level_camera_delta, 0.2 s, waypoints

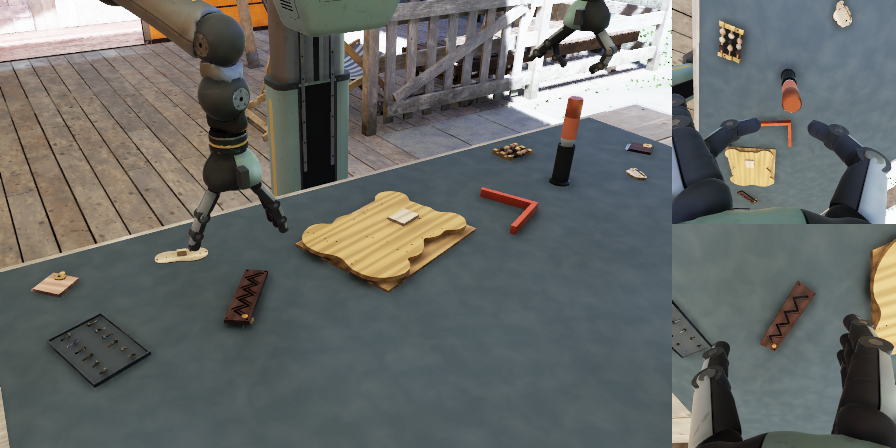R -167 511 874, 0 100 0, 86 0 51, 126, tips 0 -75 145, 23 74 147, 0 74 147, -23 74 147. L 538 369 1341, -1 100 -1, 74 0 -68, 51, tips 0 36 133, 23 -102 129, 0 -33 133, -23 -102 129. Base. Camera 644, 0 50 87, 100 0 0

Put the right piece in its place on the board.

R500500500t500500500i500500500m500500500r500500500 L537525525500474500496t500500498i500500499m500499500r500500499
